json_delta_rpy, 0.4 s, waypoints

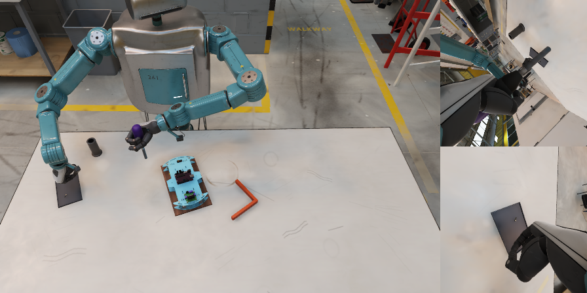R 464 -369 60, -59 26 -77, 43 -70 -57, 0, tips 18 41 105, 19 54 107, 7 45 63. L 513 -89 277, 86 -48 -16, 50 85 14, 0, tips 36 -63 103, 20 -35 71, 6 -34 70. Base. Camera 1229 234 1148, -64 0 -77, 1 100 -1

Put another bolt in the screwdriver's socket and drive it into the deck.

{"right": {"position": {"x": -1.9, "y": 11.5, "z": 3.2}, "rotation": {"roll": 7.0, "pitch": 2.1, "yaw": 9.4}, "thumb": {"thumb_x": 0.1, "thumb_y": 4.6, "thumb_z": -2.4}, "index": {"index_x": 0.8, "index_y": -3.7, "index_z": -2.2}, "middle": {"middle_x": 0.0, "middle_y": -0.5, "middle_z": 0.4}}, "left": {"position": {"x": -0.2, "y": 0.0, "z": 0.4}, "rotation": {"roll": 0.2, "pitch": 0.2, "yaw": 0.0}, "thumb": {"thumb_x": -1.6, "thumb_y": -2.6, "thumb_z": -1.2}, "index": {"index_x": 2.0, "index_y": -11.2, "index_z": -16.3}, "middle": {"middle_x": 0.1, "middle_y": -9.9, "middle_z": -13.0}}}
